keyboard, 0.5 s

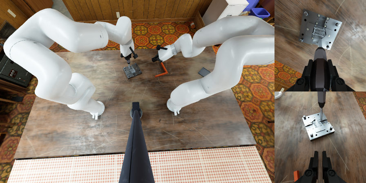R 152 632 544, -77 64 -4, -5 0 100, 8. L -77 591 538, -3 100 5, -73 1 -68, 29. Camera 782, 0 93 36, 100 0 0

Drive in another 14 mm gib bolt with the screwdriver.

L> d1 r6 w1 x29
